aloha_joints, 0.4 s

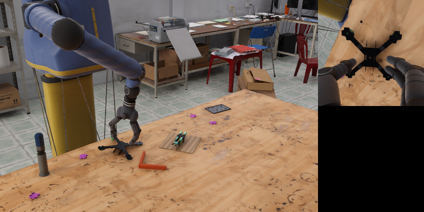R joints 92 14 -125 116 -65 -4 155, 518 -43 74, -14 -15 -98, 83 53 -20, 80, tips 0 -52 176, 15 51 178, -15 51 178. Torso joints 810. Base. Camera 1829 -928 893, -70 60 -38, 65 76 0
[1.612, 0.251, -2.178, 2.025, -1.135, -0.067, 2.713, 0.53, 0.000, -0.052, 0.176, 0.015, 0.051, 0.178, -0.015, 0.051, 0.178, 0.810, 0.000, 0.000, 0.000]

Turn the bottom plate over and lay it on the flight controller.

[1.549, 0.296, -2.147, 2.024, -1.142, -0.149, 2.684, 0.40, 0.000, -0.040, 0.176, 0.015, 0.041, 0.177, -0.015, 0.041, 0.177, 0.805, 0.000, 0.000, 0.000]
